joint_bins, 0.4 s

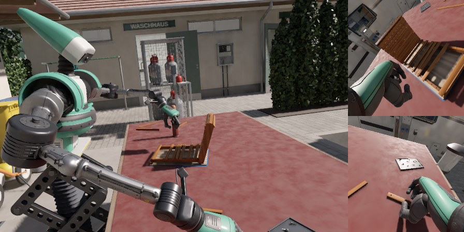R joints 41 82 -60 74 122 -26 -10, 507 -538 16, 11 36 -93, 95 -30 0, 12, tips 17 28 107, 17 66 108, 6 44 75, -10 41 66, -21 39 60. L joints 64 72 -65 115 78 -50 0, 491 218 113, 0 0 -100, -76 65 0, 7, tips 17 -31 106, 18 -63 108, 6 -44 74, -10 -40 66, -21 -39 60. Torso joints 229. Base. Camera 357 -1045 481, 11 97 -22, 99 -14 -9

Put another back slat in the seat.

125 122 130 121 135 126 117 33 128 128 128 128 128 128 128 128 128 128 128 128 128 128 128 128 128 128 128 128 128 128 21 128 128 128 128 128 128 128 128 128 128 128 128 128 128 128 128 128 128 128
